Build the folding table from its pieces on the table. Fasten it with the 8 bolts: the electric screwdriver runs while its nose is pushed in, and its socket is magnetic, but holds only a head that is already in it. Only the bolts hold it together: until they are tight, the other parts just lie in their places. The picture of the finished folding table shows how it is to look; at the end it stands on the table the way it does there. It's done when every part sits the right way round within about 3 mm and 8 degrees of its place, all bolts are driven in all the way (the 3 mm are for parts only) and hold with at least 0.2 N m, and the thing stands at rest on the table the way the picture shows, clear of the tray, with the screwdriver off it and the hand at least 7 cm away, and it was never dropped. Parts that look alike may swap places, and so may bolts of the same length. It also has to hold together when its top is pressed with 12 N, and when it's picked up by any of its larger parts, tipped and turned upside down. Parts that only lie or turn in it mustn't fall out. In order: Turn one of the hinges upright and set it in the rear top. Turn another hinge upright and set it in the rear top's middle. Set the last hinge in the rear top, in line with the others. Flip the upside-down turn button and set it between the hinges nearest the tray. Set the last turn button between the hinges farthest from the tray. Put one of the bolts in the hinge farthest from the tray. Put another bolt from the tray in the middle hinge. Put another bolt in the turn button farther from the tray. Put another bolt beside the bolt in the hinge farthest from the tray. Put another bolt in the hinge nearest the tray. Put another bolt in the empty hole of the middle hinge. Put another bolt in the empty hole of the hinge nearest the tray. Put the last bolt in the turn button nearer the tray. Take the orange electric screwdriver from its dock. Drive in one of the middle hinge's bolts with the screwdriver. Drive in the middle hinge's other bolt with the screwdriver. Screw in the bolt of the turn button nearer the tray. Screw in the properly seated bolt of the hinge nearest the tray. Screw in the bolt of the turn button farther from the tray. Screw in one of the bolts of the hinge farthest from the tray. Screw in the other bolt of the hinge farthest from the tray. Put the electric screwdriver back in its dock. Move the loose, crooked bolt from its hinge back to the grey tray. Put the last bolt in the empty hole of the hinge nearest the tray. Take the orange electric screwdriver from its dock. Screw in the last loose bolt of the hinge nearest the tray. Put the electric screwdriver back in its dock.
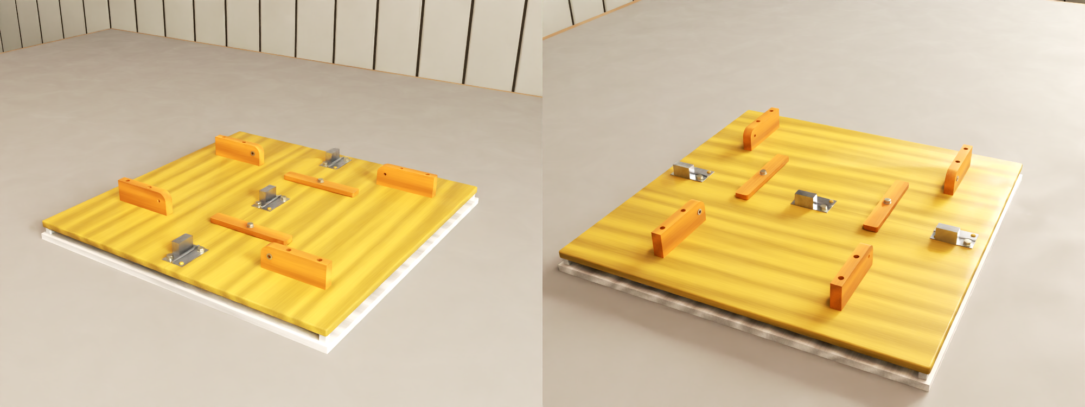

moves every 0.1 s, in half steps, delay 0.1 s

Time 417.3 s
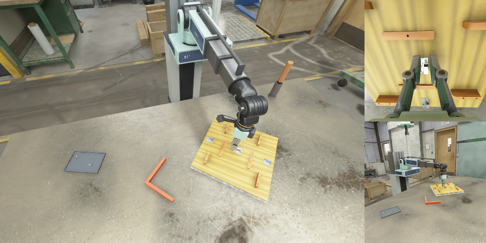C551 R555657342495600497544505590015e551597369

R438456492504498514500
R411456488506498520500
R387460487508496523497
R372466485510496527500
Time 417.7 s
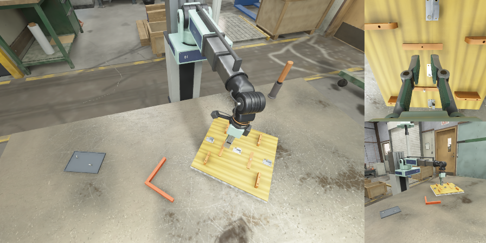C551 R543650341486599499542506591019e545591366

R360472483512496530500
R358478482513496532500
R355482482512496533500
R353484483511496531500
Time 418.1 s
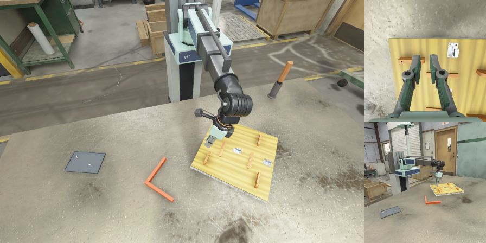C551 R520646338471595505539507592016e533590361

R353488483511496531500
R354492485513496532500
R354492485513496532500
R354494485513496532500
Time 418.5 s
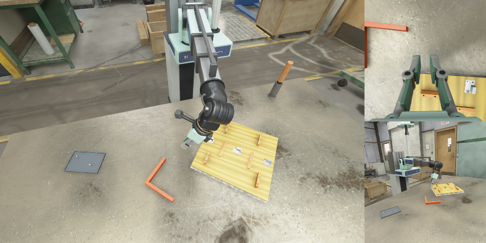C551 R497644336455589511536507593016e521591355

R356496484513496532500
R356500484513496532500
R358502482513496532500
R358504482513496532500
